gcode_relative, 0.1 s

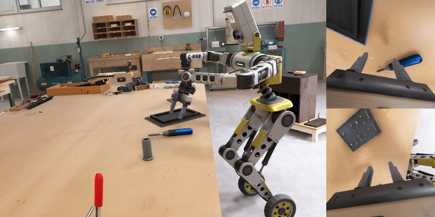R 352 -354 124, 1 0 -100, -99 14 -1, 45. L 581 185 88, 38 -6 -92, -38 90 -22, 70. Base. Camera 937 1622 521, -19 -95 -26, -97 22 -8

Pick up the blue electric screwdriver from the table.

T2 G91 G1 X11.0 Y18.5 Z0.7 A3.0 B-2.3 C-6.5 S69.9
